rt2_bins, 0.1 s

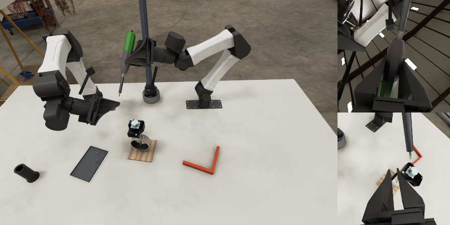R 283 -90 248, -17 82 -54, 68 50 54, 14. L 195 -39 369, 37 -83 41, 65 55 52, 30. Camera 752 130 717, -66 -3 -75, -1 100 -3

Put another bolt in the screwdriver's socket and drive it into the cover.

0 128 128 128 128 128 128 207 141 122 140 128 128 125 186
